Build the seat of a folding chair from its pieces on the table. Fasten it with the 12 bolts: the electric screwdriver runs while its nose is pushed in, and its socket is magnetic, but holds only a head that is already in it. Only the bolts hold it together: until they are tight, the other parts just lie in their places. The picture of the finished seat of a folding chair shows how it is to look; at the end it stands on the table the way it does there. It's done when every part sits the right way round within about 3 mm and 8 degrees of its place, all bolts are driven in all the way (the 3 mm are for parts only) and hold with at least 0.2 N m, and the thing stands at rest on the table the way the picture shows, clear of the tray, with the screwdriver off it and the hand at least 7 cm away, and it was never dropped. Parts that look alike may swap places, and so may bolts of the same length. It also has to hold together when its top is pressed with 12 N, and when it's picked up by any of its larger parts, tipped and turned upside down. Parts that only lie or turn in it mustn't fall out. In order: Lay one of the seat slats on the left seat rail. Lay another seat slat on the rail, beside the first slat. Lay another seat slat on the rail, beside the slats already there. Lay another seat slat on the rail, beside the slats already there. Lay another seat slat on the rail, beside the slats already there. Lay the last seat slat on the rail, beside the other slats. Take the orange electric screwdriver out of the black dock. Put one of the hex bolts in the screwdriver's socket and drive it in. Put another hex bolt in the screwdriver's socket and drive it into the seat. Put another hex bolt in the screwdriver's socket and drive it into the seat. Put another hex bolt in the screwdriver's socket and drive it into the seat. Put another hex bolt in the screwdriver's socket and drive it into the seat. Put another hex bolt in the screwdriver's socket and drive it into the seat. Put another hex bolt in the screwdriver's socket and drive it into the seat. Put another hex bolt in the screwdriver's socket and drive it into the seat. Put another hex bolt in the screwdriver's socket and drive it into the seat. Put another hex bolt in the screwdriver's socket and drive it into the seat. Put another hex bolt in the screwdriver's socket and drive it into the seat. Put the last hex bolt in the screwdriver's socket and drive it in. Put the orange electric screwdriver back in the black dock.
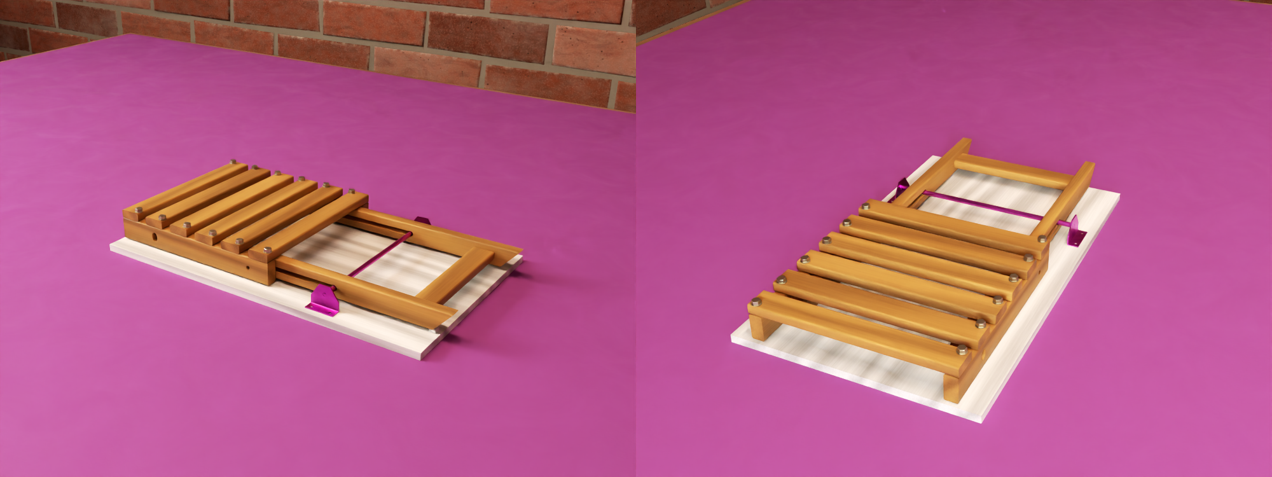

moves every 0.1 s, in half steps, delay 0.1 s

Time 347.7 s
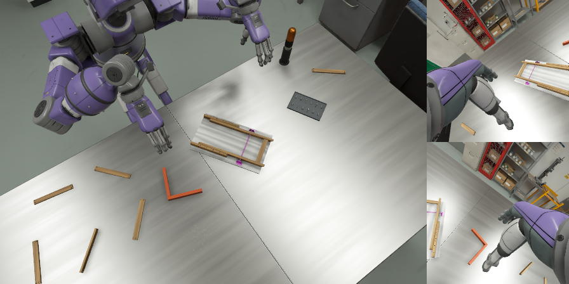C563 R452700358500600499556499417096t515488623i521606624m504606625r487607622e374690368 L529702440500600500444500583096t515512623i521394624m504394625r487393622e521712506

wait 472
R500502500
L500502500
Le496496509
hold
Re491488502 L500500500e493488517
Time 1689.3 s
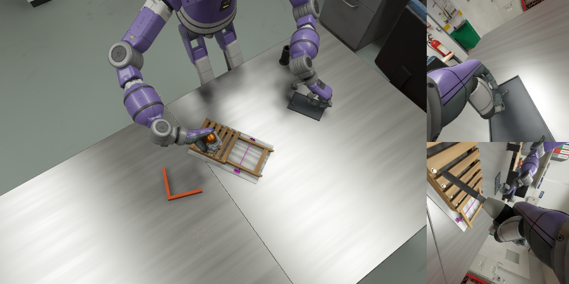C563 R499738357567542439565505576000t536565602i520537570m506535569r491532563e419695429 L604774428508599493410510542003t518466606i518440608m506456575r490460566e592724517

L498508491501508504500
Rt497505497r498512490 L498508491501508504500
L497508493502506502500
L496510497
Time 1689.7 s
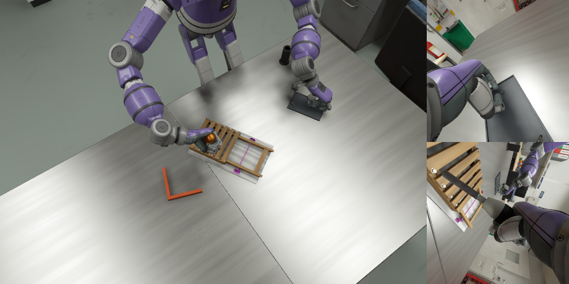C563 R499738357567542439565505576000t535565602i520537570m506535569r491532563e419695429 L604775427505600493412508546003t518466606i518440608m506456575r490460566e592723516

Rt498505497 L498512500
Ri501509485m499510487 L500512502
L502510502
L500500500
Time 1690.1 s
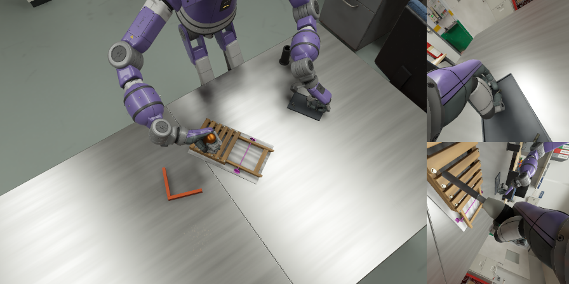C563 R499738357567542439565505576000t535565602i520537570m505535569r490532563e419695429 L603777427505600493412508547002t518465605i518440608m506456575r490460566e591724516

L502498500t500501501
hold
Rm500510487r499512491
hold
hold
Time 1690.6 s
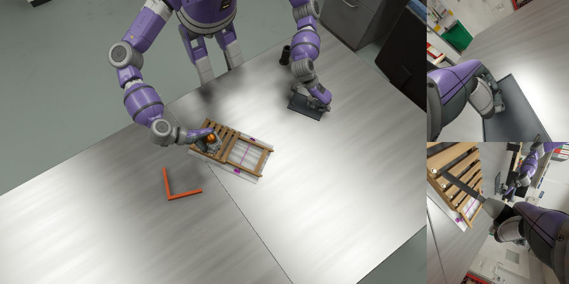C563 R499738357567542439565505576000t535565602i520537570m505535569r491532564e419695429 L604777427505600493412508547003t518466606i518440608m506456575r490460566e591724516

hold
L500502502
Rm501510487 L502504502
Rt499505497 L502506502
L502506500502500502500t500498499i500502499m500500499r500500499
Ri502508485r500512490 Lt500495498i500505498m500500497r500500497
L502506500500500500500t500494498i501506497
Lm500500497r500500497
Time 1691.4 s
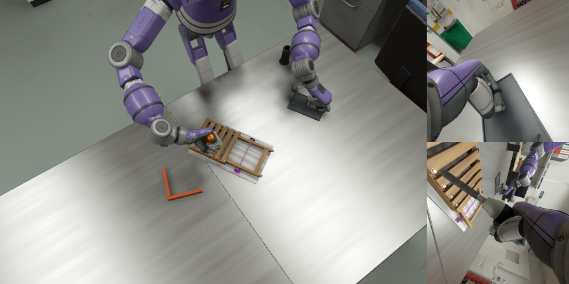C563 R499738357567542439565505576000t536565602i520537570m506535569r491532564e419695429 L604777426504600493412507547000t518462604i519443606m506456572r490460564e591724516

Rr499512490 Li500503499m500500497r500500497
L500500500500500500500t500499500m500500497r500500497
Lt500501501i500499502m500500497r500500497
Rm500509486 Lt500500501i500500502m500500497r500499498
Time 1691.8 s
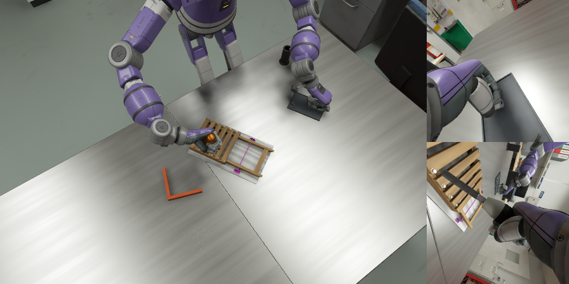C563 R499738357567542439565505576000t536565602i520537570m506535569r491532564e419695429 L604777427505600493412507547000t518460604i519445605m506456569r490460561e591724516

Li500501501m500499498
Rr498512490 Lt500498500i500502500r500499499
Lt500499500i500501500m500500499r500499499
Rm499510487 Lt500499500r500499500
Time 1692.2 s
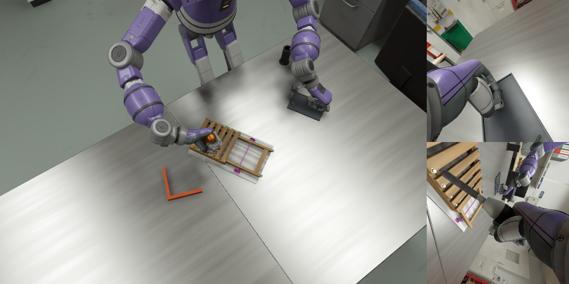C563 R499738357567542439565505576000t536565602i520537570m506535569r491532564e419695429 L604777426505600493412507547000t518460605i519446606m506456566r490459559e591724516

L500502500i500500501m500500501r500500501
L500504500t500498500i500501500m500500502r500500502
L500506500502500502500t500496499i500503499m500500501r500500501
Lt501495498i501504498m500500498r500499498
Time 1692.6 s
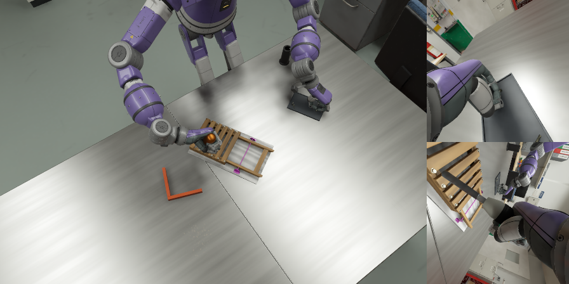C563 R499738357567542439565505576000t536565602i520537570m505535569r491532564e419695429 L604777426505600493412507547000t518460605i519446607m506456567r490458560e591724516

L500506502
Rm500510487 L500506502500500500500m500500497r500499497
Lm500499498
L500506500
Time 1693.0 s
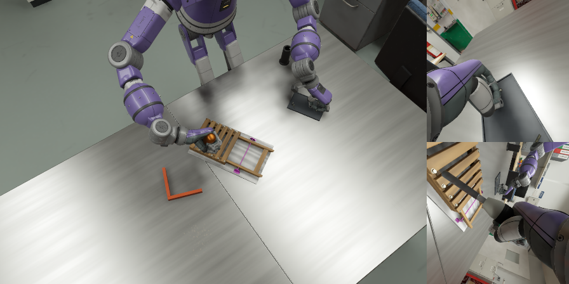C563 R499738357567542439565505576000t536565602i520537570m505535569r491532564e419695429 L604777427504600493412507546000t518459605i519446607m506456564r490457557e591724516

Lm500499499r500500499
hold
hold
hold
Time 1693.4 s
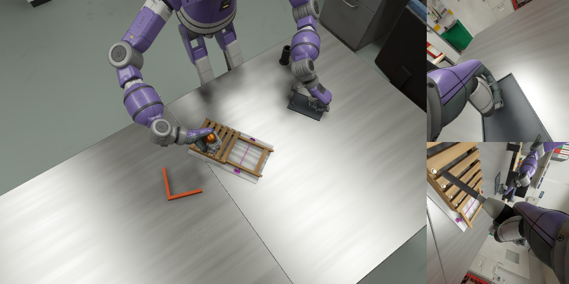C563 R499738357567542439565505576000t536565602i520537570m505535569r491532564e419695429 L604777427504600493412507546000t518459605i519446607m506455563r490457556e591724516

Li500504498
Rt498506497m501510487
Le444536506
Lt500498500i500502499m500501501r500500501
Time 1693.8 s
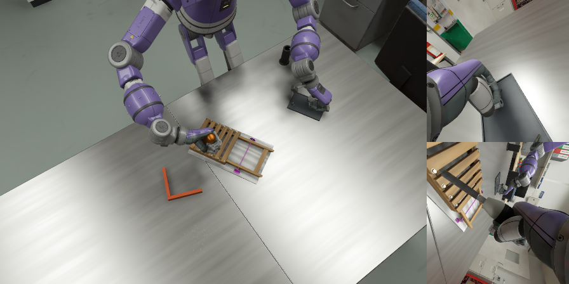C563 R499738357567542439565505576000t536565602i520537570m506535569r491532564e419695429 L604777426505600493412507547000t518459605i519446607m506455563r490457556e588726517

Lm500501502r500501502
L502504502m500501503r500501503
Rm500510487 L502500502
Rr499512490 L502496502m500500502
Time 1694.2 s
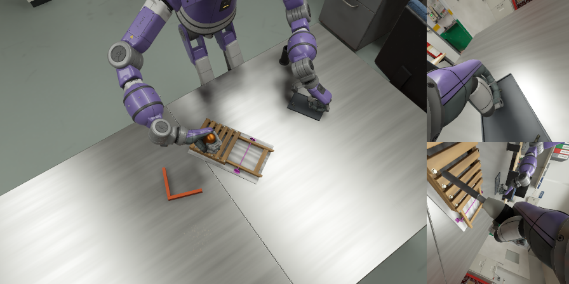C563 R499738357567542439565505576000t536565602i520537570m506535569r491532564e419695429 L604777426504600493412507547000t518459605i519446607m506456565r490458558e584728517

L500484502t500498499i500503498
L500472502t501497498i501504498
L500474500t501496498i501504498m500500499r500500499
L500486500i501505498m500499498r500499498
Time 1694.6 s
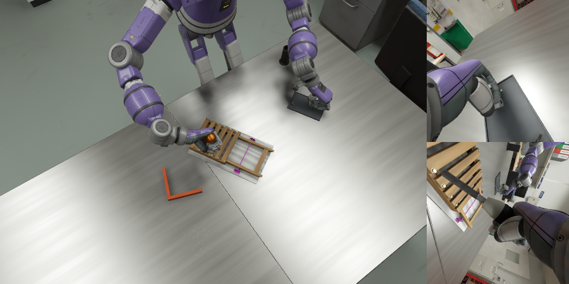C563 R499738357567542439565505576000t536565602i520537570m506535569r491532564e419695429 L604773427504600493412507547000t518459605i519446607m506456566r490458559e585728518

Lt500495498
Rt497506496 Lt500495497m500499498r500499498
hold
Ri501508485m499510487
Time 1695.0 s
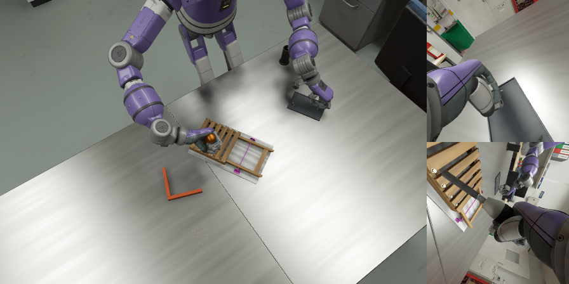C563 R499738357567542439565505576000t536565602i520537570m506535569r491532564e419695429 L604772427504600493412507547000t518459606i519447607m506455564r490457556e585728517

Rt498506496 Lm500500499
Rr499512489
hold
hold
Rm500510487
hold
Rr499512490
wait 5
Rm501510487
hold
hold
hold
hold
Rt498505497m500510487
Ri502508485
hold
hold
hold
hold
Rt499505497 Lt501494497
hold
hold
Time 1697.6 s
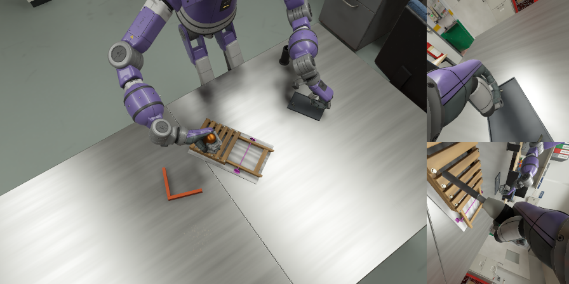C563 R499738357567542439565505576000t536565602i520537570m506535569r491532563e419695429 L604772427504600493412507547000t518459606i519447607m506455563r490457556e585728517

R500494500 L500494500
R500488502 L500482498
R500480500m499510487 L501468496502500502500
R500478500 L499456496503500505500
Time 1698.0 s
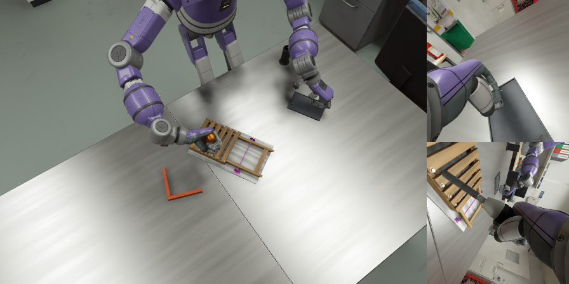C563 R499737357567542439565505576000t536565602i520537570m506535569r491532563e418694429 L604770426504600494412507547000t518459606i519447607m506455563r490457556e586727517

R500478500 L494448491506498511500
R502482502t498505497 L487442483510498522500
R507484505501502496500m500510487 L477442473512498535500
R514484511501504492500r499512491 L467446461513498547500e504468425
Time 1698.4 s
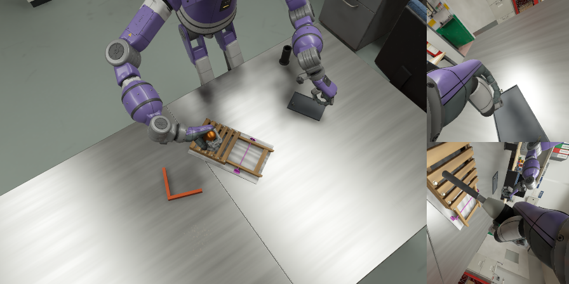C563 R500732357567541439566504575000t536565602i520537570m505535569r491532563e417692429 L601758423489599500411491545000t518459606i519447607m506455563r490457556e587724509

R523480517503504486500 L454452453510502555500
R530476524503506482500 L444454451501508557500e507464440
R535474529504508480500 L436458451490512555500e513470464
R537472531504508478500 L434460451480516553500e514480482
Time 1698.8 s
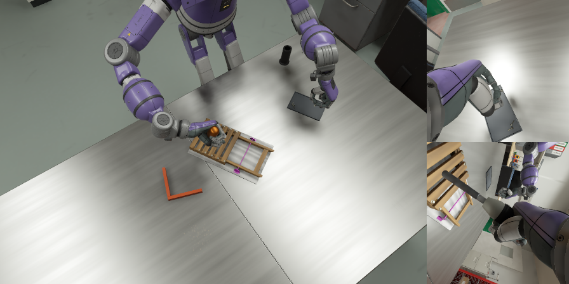C563 R504728361569535437569497573000t536565602i520537570m505535569r491532564e415694432 L590749415457590504422460548000t518459606i519447607m506455563r490457556e588718497

R539470532504508478500 L428464452470518549500e509492498
R541468530504508478500 L425466455461520544500
R543468531504508478500 L426466461454520536500e484522519
R543472533504508476500 L429470464447520533500e487524526
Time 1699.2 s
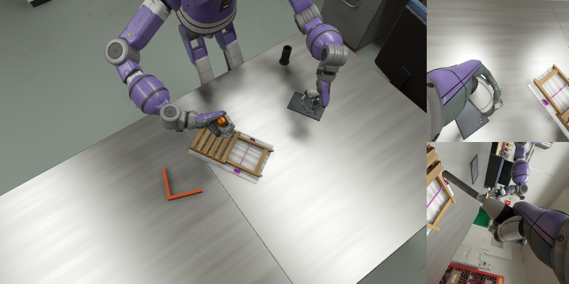C563 R513722367570526433571484568000t536565602i520537570m505535569r491532564e415699436 L574741405430571495445450567000t518459606i519447607m506455563r490457556e587718497

R541474532503510476500 L435476467444516526500
R543476533503510476500 L438484474444510518500e478534539
R545480533505510474500r498512490 L436500486441502511500e473542556
R543482533505510474500 L442520503442492503500
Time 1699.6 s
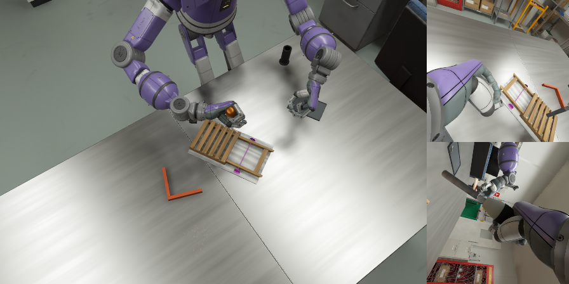C563 R522716373568515429572470563000t536565602i520537570m505535569r491532564e419709442 L560735398418553479460473587000t518459606i519447607m506455563r490457556e583725504

R542484535503510474500 L452540526449482499500
R542484535503510474500m501510487r499512490 L459558545456472496500t500495496
R543484533504508476500t497505497 L468566553465468493500
R541488528504508478500 L476558550474470495500e436530590
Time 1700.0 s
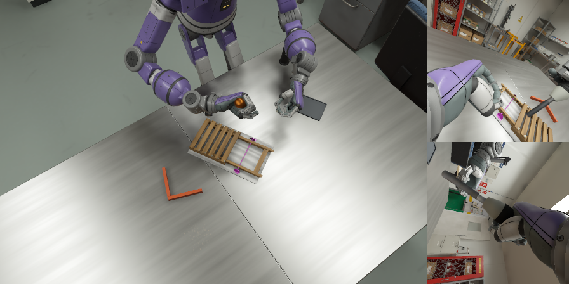C563 R531712379565504424569455557000t536565602i520537570m506535569r491532564e428721450 L551744403424542452447503585000t518459606i519447607m506455563r490457556e569736524

R536500523503506484500i501508485 L487538536482478497500
R533512520502504490500m500510487 L492524523490486498500
R525520517501502494500t498505497 L494512511
R518524514
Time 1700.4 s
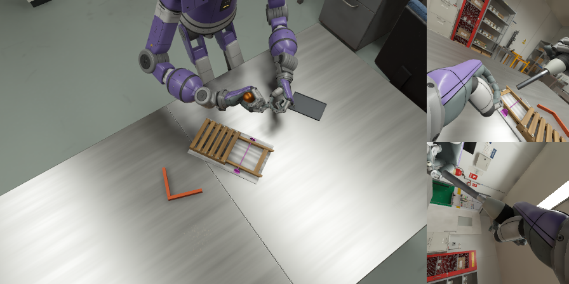C563 R538713384562498422566448554000t535565602i520537570m506535569r491532564e437729457 L549750408433538437436513576000t518459606i519447607m506455563r490457556e562738532

R512522510
R509512506
R506506501
R504502501 L501506504
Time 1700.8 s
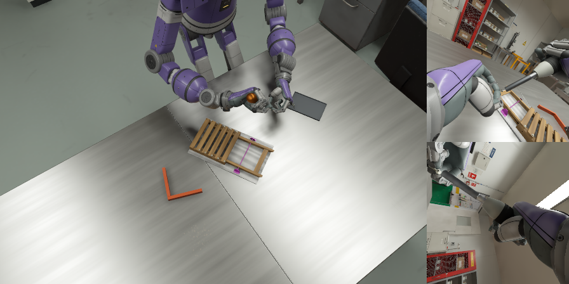C563 R540717386562497421566447554000t535565602i520537570m506535569r491532564e439730459 L548750409433538437436513576000t518459606i519447607m506455563r490457556e562738532

hold
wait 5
Lt501494496
Rt499505497
hold
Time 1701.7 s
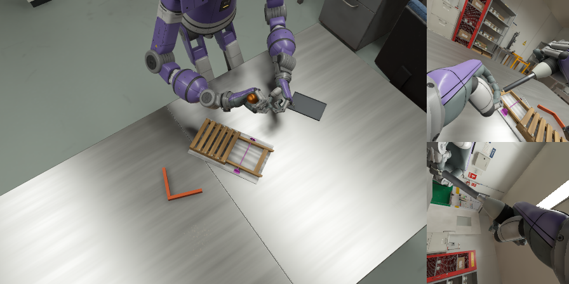C563 R540717386562497421566447554000t536565602i520537570m505535569r491532564e439730459 L548750409432538437436513576000t518459606i519447607m506455563r490457556e563738532

Rm499510487
hold
hold
Rm500510487r499512489
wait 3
Ri502508485
Rr499512490
Li501504498
hold
hold
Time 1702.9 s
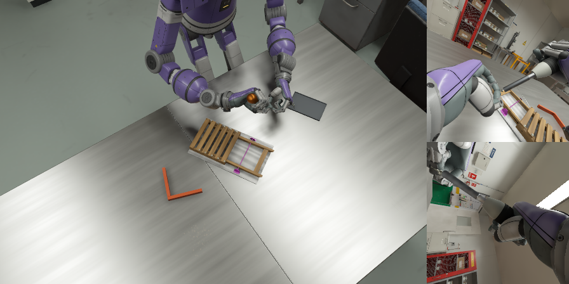C563 R540717386562497421566447554000t536565602i520537570m505535569r491532563e439730459 L548750409432538437436513576000t518459606i520447607m506455563r490457556e562738532

hold
hold
Rm501510487
Rt498505497
hold
Rm500510487
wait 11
Li500503499
Rt497504497
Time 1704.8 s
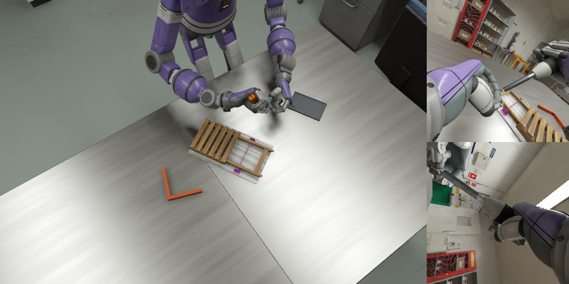C563 R540717386562497421566447554000t536565602i520537570m506535569r491532563e439730459 L548750409432538437436513576000t518459606i520447607m506455563r490457556e562738532

hold
Rm499510487
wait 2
Ri501509485
Rm500510487
Rt498505498r499512491
hold
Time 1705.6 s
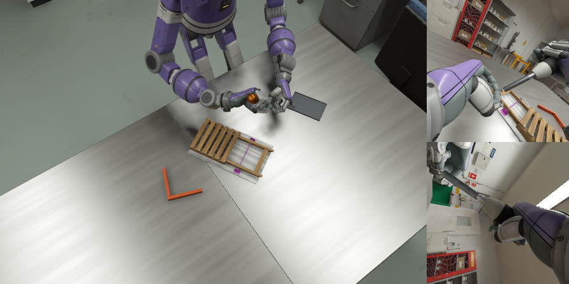C563 R540717386562497421566447554000t535565601i520537570m505535569r491532563e439730459 L548750409432538437436513576000t518459606i519447607m506455563r490457556e562738532

hold
Rt499505497r499512490
hold
hold
hold
Rm501510487
hold
hold
hold
hold
Rm500510487
Ri502508485
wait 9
Rt498506496
hold
hold
hold
Rm499510487
hold
hold
Rr499512489
Rm500510487
hold
hold
hold
Rt498505497
hold
hold
hold
hold
Rr498512490
Rm501510487
hold
Rr499512490
hold
hold
hold
Rt498506497i501509485
Rm500510487
hold
hold
R498502500506506501500 Lt501493495
R493510497512516500500
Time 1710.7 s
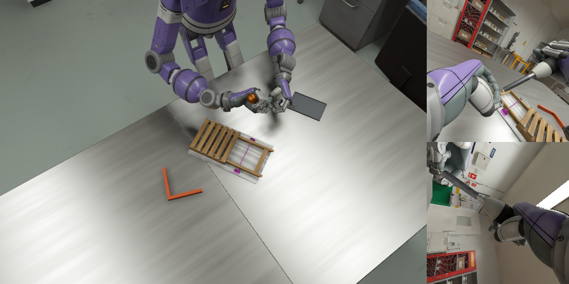C563 R540717385561498421567447552000t536565602i520537570m506535569r491532563e439731459 L548750409432538437436513576000t518459606i519447607m506455563r490457556e562738532

R487516495516524501500
R485516495518526501500
R490512498514520501500
R498506502506508499500
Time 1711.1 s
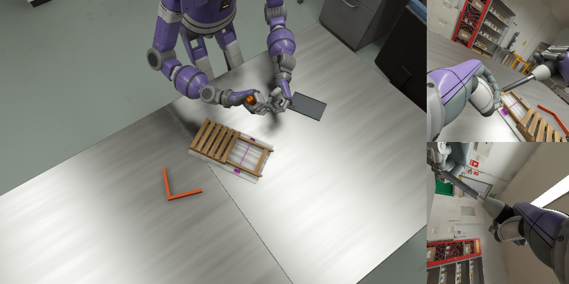C563 R537720384549507413573442536000t536565602i520537570m506535569r491532563e441733467 L548750409432538437436513576000t518459606i519447607m506455563r490457556e562738532

R506500503495494495500m499510487
R509496506487480491500
R511492508483474491500 Lt502494496
R511492508485476491500
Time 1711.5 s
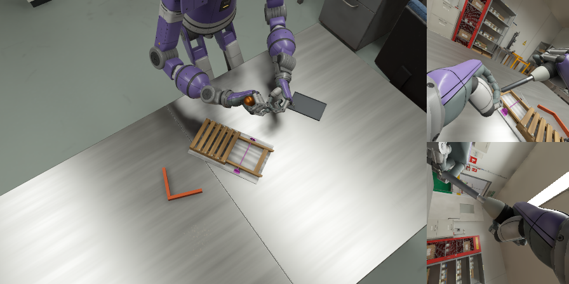C563 R538720385557499418566441547000t536565602i520537570m505535569r491532563e442733465 L548750409432538437436513576000t518457604i519446608m506455563r490457556e563738532

R509492504 Lt501497499i501506496
R506500499504504503500 Lt500497499
R501506496511516508500i502508485m500510488
R502498502500496500500 L502500502500500500500
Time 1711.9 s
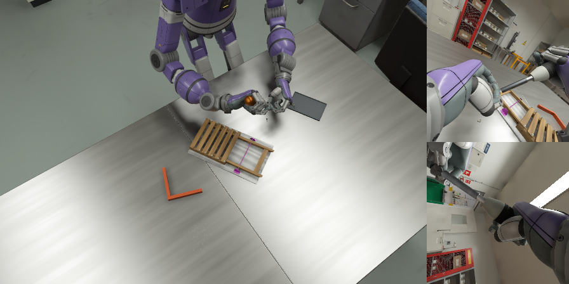C563 R539720385558497419565441549000t536565602i520537570m505535569r491532563e443733464 L548750409432538437436513576000t518457605i520448607m506455563r490457556e562738532

hold
R502494502496494497500
Rm501510487
hold
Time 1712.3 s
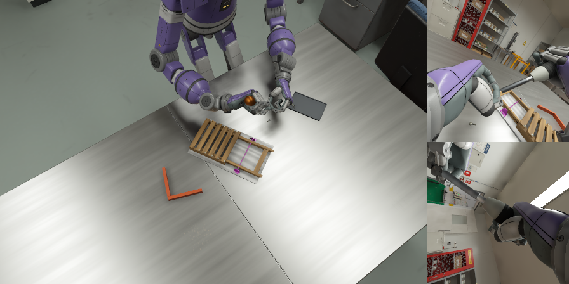C563 R539719386561494421562441552000t536565602i520537570m505535570r491532563e443733463 L548750409432538437436513576000t518457605i520448607m506455563r490457556e562738532

R500500500 L502502500
Rr499512491
Rt498505496
Rm500510487
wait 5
Rr500512490
hold
hold
Rt498505498r499512490
hold
hold
Rt498505497
hold
hold
Rm499510487
Rr498512490
hold
hold
hold
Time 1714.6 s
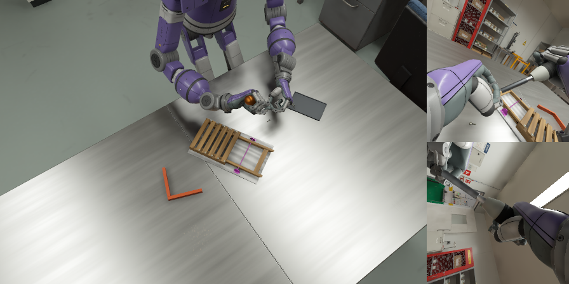C563 R539719386561494421562442552000t535566601i520537570m506535569r491532563e443733463 L548750409432538437436513576000t518457605i520448607m506455563r490457556e562738532

hold
Rm500509486
hold
Rt498505496
hold
Rm501510487
hold
Rr499512489
hold
Rt498505498
Rm500510487
Rr499512490
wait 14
Rt498506496m499510487
hold
hold
Rm500510487 Lt500498500i500502499
R498494498 L502500500502500498500t500496499i500504498
R493486493r499512491 L502496500505500495500
R485468485500498500500 L502490500508502489500t500499499i500502498m500501503r500501502
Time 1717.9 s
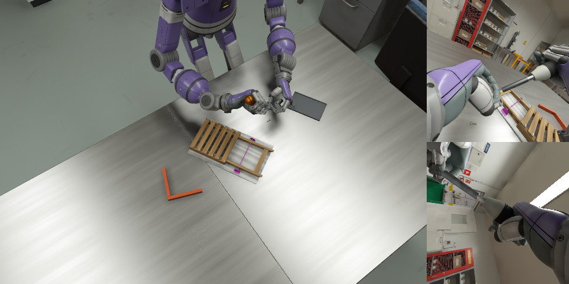C563 R538718385561494421563442552000t536565602i520537570m505535569r491532563e442733463 L549750409433540437437513576000t518457605i519447607m506455563r490457556e561738532

R475450479500496500500 L503490505513502484500t500503501i500498500m500503505r500503506e497500495
R464432473498494502500 L509488508519504477500t500508501i499494500m500500507r500502506e518496493
R461422468496492501500 L516488511526504472500t500506502i500496501m500500505r500501506e535494488
R460408466494490501500 L523490517531504465500t500506501i499495501m500500503r500500505
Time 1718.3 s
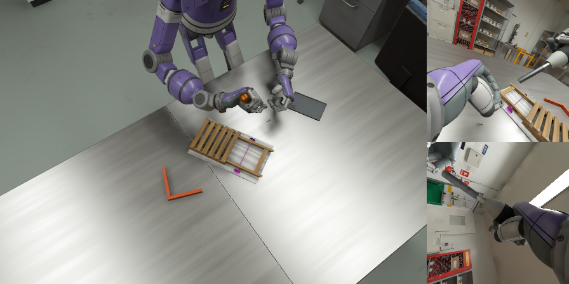C563 R531703379564492424560443556000t536565602i520537570m505535569r491532564e434727454 L551748411440560447441512580000t518463606i519442608m507456570r490459563e564737530

R462400462494490501500t499505497 L530494522535504458500m500500502
R462400462492490500500r499512490 L538494526537504454500m500500502
R464406463492490500500 L544496525539504455500m500500502
R473426472496490501500m501510487 L539498522536504462500t500501500i500500499m500500502e544482463
